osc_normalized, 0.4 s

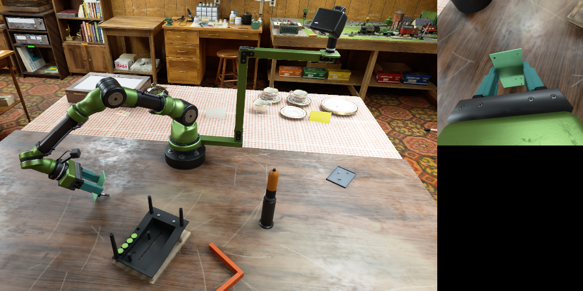R 270 -253 814, -36 64 -68, 87 49 0, 53. Camera 1036 231 1515, -83 -7 -55, -10 99 2

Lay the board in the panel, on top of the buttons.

[0.150, 0.159, 0.147, -0.167, -0.114, 0.137, -0.07]
